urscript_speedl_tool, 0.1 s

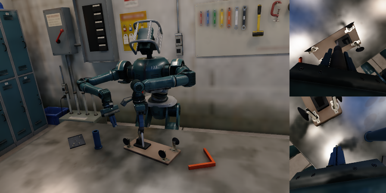R -251 588 1218, 22 94 -25, -77 0 -64, 2. L -69 503 1041, -1 100 -1, -17 1 99, 36. Base. Camera 677, -3 32 95, 100 10 0

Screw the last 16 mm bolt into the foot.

speedl(in_tool([0.000, 0.000, 0.000, 0.00, 0.00, 0.00]), a=5) # right
rq_move(255) # right
speedl(in_tool([0.004, -0.004, 0.004, 0.00, 0.00, 0.00]), a=5) # left
rq_move(255) # left
set_base([0.000, 0.000, 0.00])
